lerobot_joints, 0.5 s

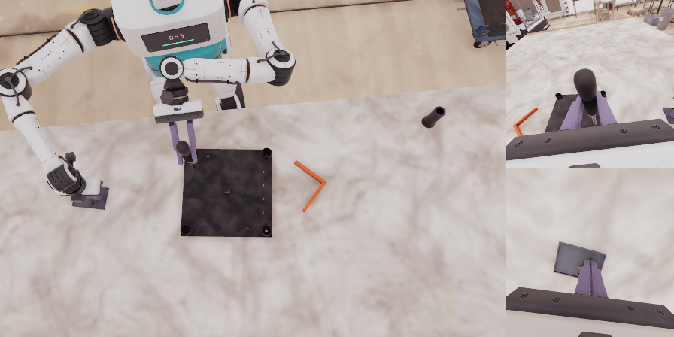R joints 110 55 -121 80 -76 78 -147, 518 -396 16, 0 0 -100, 20 98 0, 3. L joints 103 9 -75 103 -130 100 -100, 541 -38 275, 81 -7 -58, -9 -100 -1, 29. Torso joints 212. Base. Camera 903 79 1375, -26 5 -96, 22 98 -1
{"right_j1.pos": 110.0, "right_j2.pos": 54.5, "right_j3.pos": -121.0, "right_j4.pos": 80.2, "right_j5.pos": -76.0, "right_j6.pos": 77.9, "right_j7.pos": -147.3, "right_grip.pos": 2, "left_j1.pos": 102.5, "left_j2.pos": 9.0, "left_j3.pos": -74.6, "left_j4.pos": 103.2, "left_j5.pos": -129.6, "left_j6.pos": 100.0, "left_j7.pos": -100.0, "left_grip.pos": 23, "t1.pos": 211.6, "forward.pos": 0.0, "left.pos": 0.0, "turn_left.pos": 0.0}

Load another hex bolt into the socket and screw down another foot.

{"right_j1.pos": 112.9, "right_j2.pos": 54.1, "right_j3.pos": -117.5, "right_j4.pos": 76.0, "right_j5.pos": -64.0, "right_j6.pos": 83.5, "right_j7.pos": -140.7, "right_grip.pos": 0, "left_j1.pos": 102.5, "left_j2.pos": 9.1, "left_j3.pos": -74.5, "left_j4.pos": 103.3, "left_j5.pos": -129.6, "left_j6.pos": 100.0, "left_j7.pos": -100.0, "left_grip.pos": 0, "t1.pos": 212.3, "forward.pos": 0.2, "left.pos": 0.0, "turn_left.pos": 0.0}
